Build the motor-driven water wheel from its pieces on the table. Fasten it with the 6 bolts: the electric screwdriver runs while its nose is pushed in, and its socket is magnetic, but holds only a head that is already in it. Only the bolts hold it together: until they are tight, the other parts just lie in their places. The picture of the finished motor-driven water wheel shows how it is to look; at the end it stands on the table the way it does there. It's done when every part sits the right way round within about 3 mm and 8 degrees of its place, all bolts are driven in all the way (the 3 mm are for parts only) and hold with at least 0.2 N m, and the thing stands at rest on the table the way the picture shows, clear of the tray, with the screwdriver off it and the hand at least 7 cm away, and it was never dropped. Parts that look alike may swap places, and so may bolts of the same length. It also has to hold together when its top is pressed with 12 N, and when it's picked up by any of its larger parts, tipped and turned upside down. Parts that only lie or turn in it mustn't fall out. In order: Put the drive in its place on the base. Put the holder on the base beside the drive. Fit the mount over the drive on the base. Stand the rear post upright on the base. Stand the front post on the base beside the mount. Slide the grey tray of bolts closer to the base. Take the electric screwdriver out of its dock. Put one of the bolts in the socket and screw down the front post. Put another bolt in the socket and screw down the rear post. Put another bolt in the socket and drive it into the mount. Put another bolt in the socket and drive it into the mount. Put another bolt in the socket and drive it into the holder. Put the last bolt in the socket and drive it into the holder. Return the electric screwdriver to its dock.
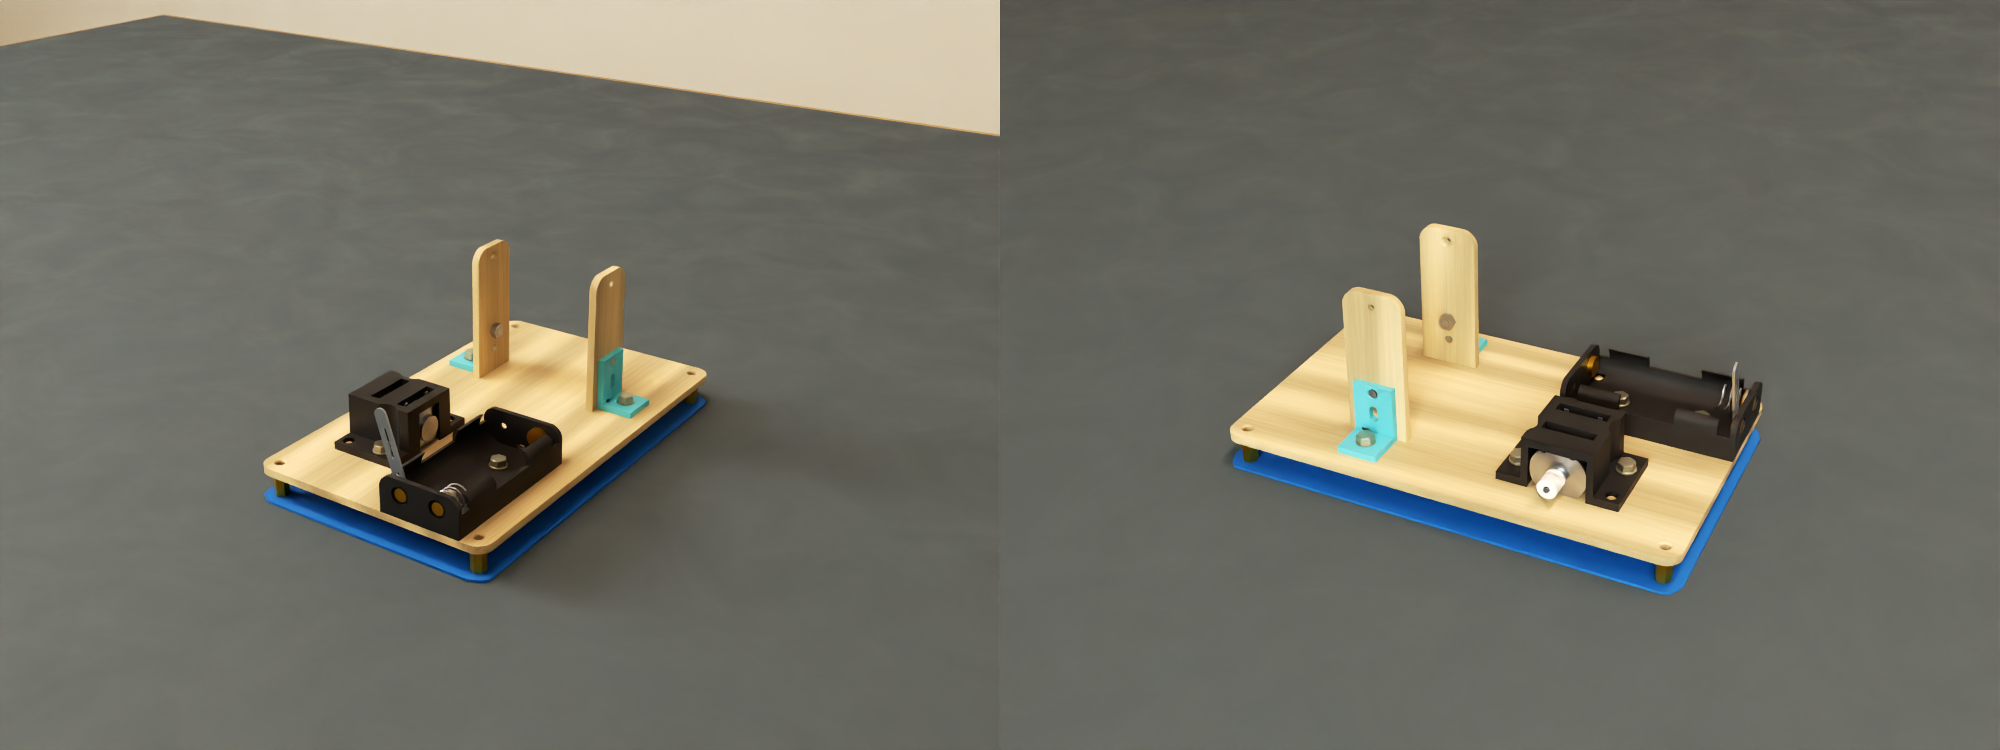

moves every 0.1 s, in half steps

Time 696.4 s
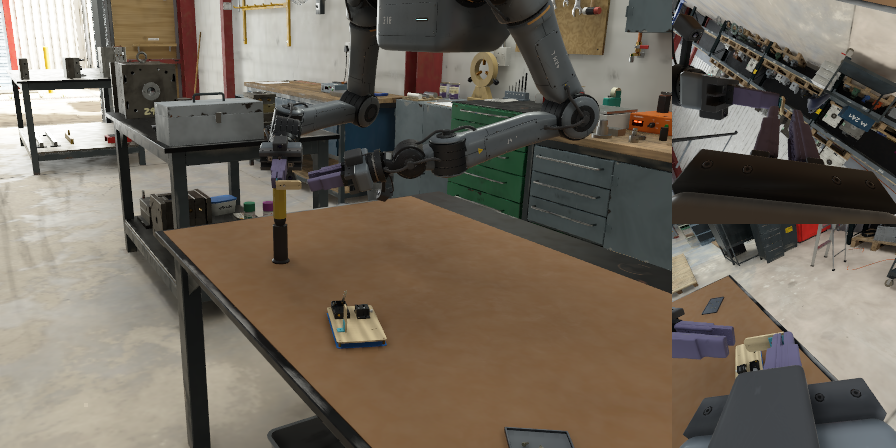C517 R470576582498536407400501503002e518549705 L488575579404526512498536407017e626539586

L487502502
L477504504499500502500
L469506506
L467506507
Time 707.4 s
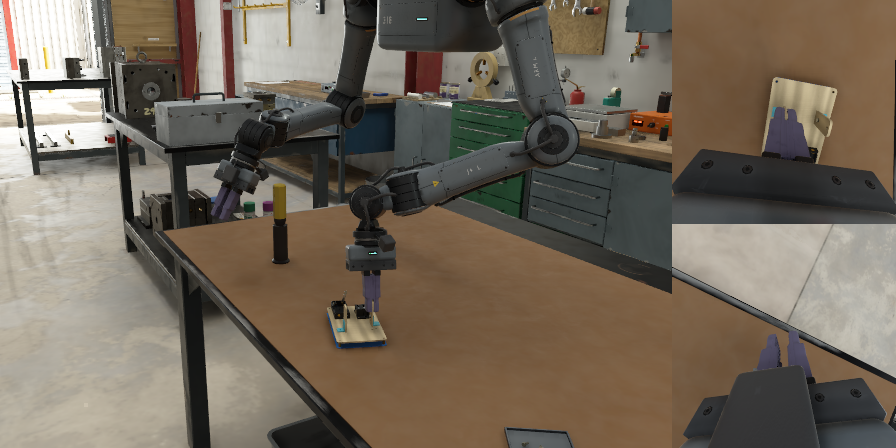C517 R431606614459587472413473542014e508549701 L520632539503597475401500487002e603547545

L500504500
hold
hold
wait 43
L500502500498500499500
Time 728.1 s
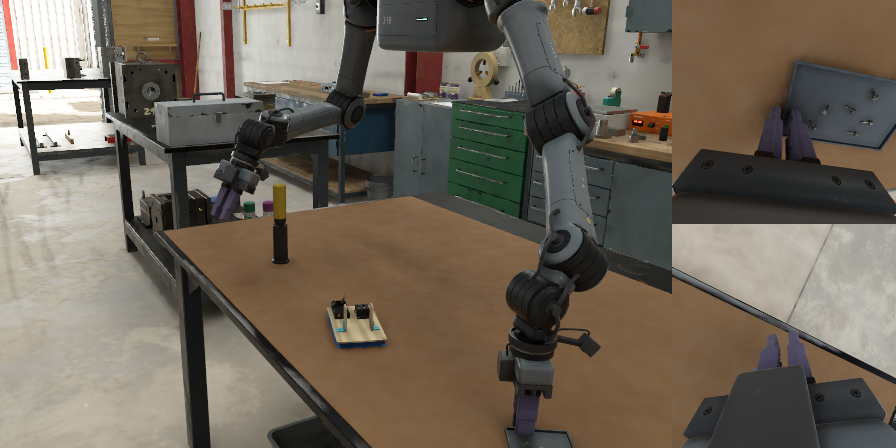C517 R431606614459587472413473542014e508549701 L575645458500600499489499401011e598536521

hold
hold
L500500500500500500489
hold
hold
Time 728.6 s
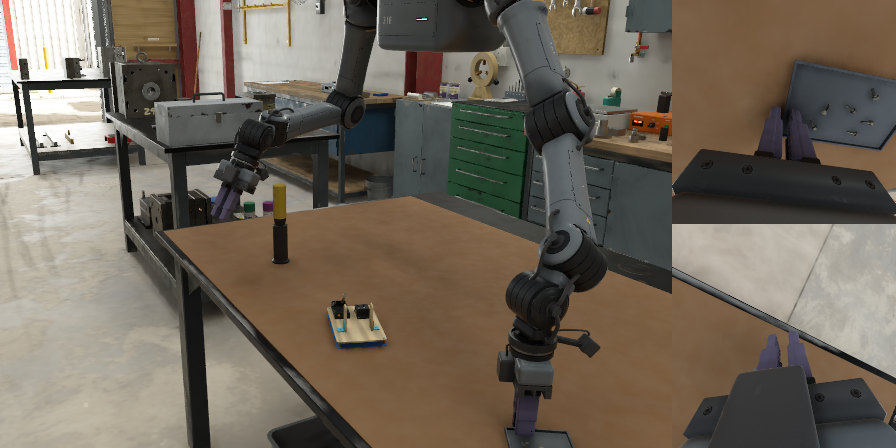C517 R431606614459587472413473542014e508549701 L575645458500600499489499401011e598536521

hold
hold
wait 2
L501500503
L502502505
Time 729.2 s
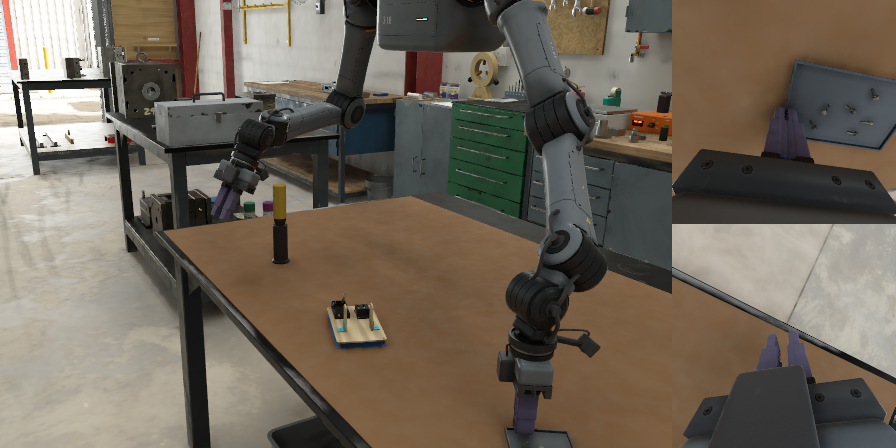C517 R431606614459587471413473542014e508549701 L575645458500600499489499401003e598536521

L502504513
L503504520
L502506533503500499500
L501508544
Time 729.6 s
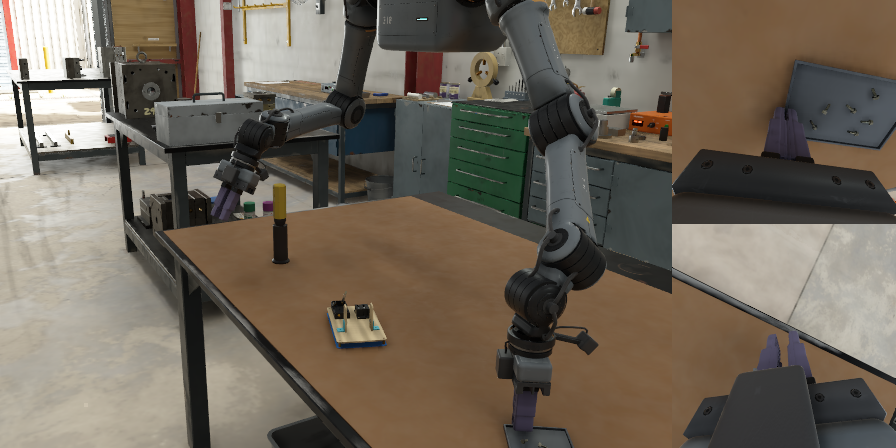C517 R431606614460587471413473542014e508549701 L575645460500600498489498401003e601537523

L501508556
L503506565e528518545
L504508566
L504508564
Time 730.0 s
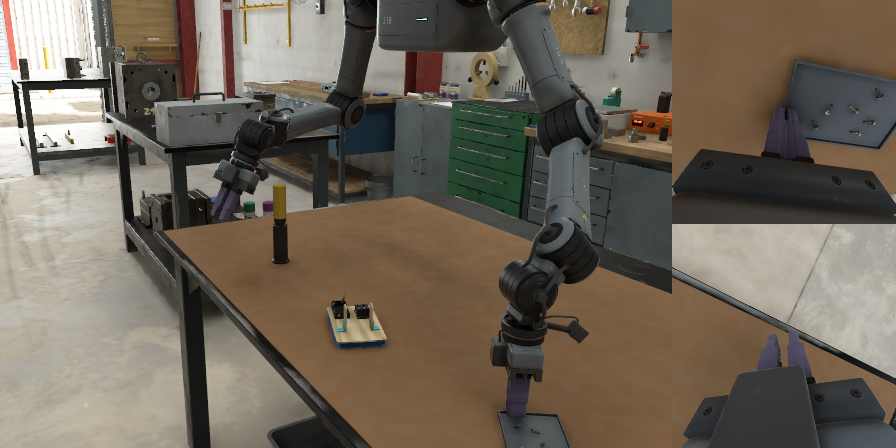C517 R431606613460587471413473542014e508550701 L575645471500600498489498401003e607540532

L503508565
L505508569
L506508572
L505508574
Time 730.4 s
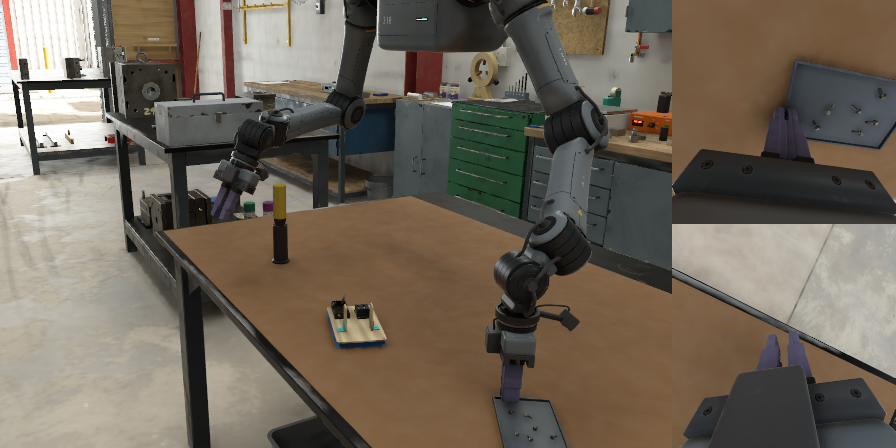C517 R431606613460587471413473542014e508550701 L576645482500600498488498401003e613542541

L505508569
L502508570
L501508569
L501506572
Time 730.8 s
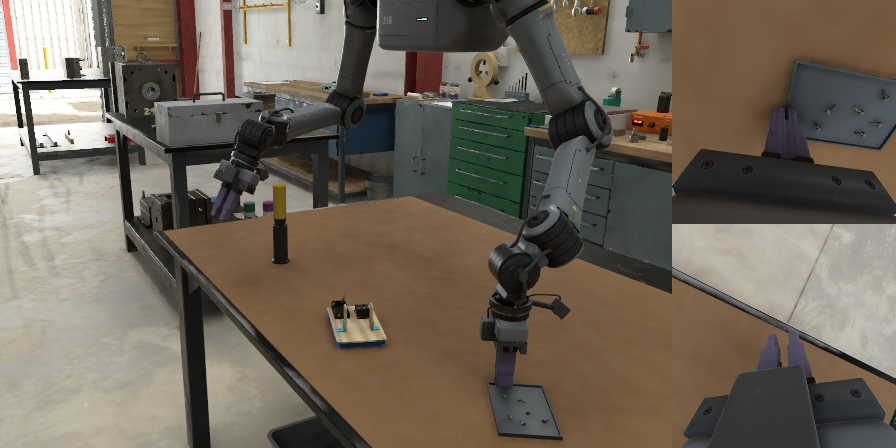C517 R431606613460587471413473542014e508550701 L576645492500600499489498401003e618542549

L502506567
L504506566
L504506566
L503506565e515498543
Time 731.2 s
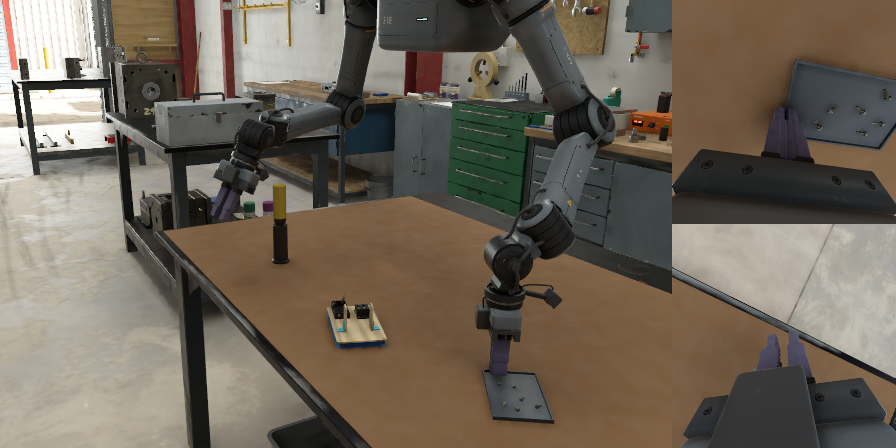C517 R431606613460587471413473542014e508550701 L576645503499600498489498401003e623541556

L503506568
L504506571
L504506571
L503506573
